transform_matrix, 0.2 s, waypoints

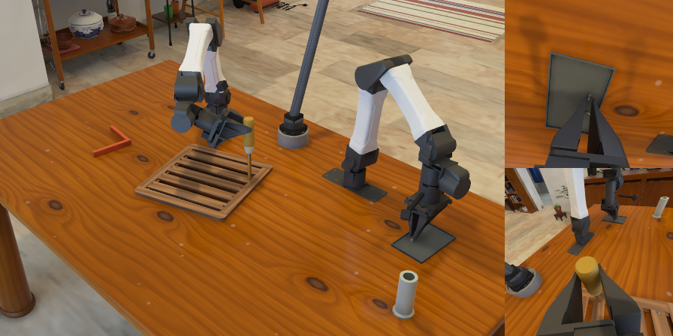R 264 71 187, -50 77 -40, 82 57 5, 31. L 160 571 23, 0 0 -100, -1 -100 0, 11. Camera 1321 1198 1026, -58 -61 -54, -72 69 -2
right matrix: -0.267 0.822 -0.503 0.264 0.301 0.566 0.767 0.071 0.916 0.053 -0.399 0.187; gripper: 0.031
left matrix: 1.000 -0.008 0.000 0.160 -0.008 -1.000 -0.001 0.571 0.000 0.001 -1.000 0.023; gripper: 0.011

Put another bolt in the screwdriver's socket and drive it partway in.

right matrix: -0.328 0.818 -0.473 0.253 0.239 0.556 0.796 0.059 0.914 0.148 -0.378 0.185; gripper: 0.021
left matrix: 1.000 -0.003 -0.001 0.159 -0.003 -1.000 -0.002 0.571 -0.001 0.002 -1.000 0.016
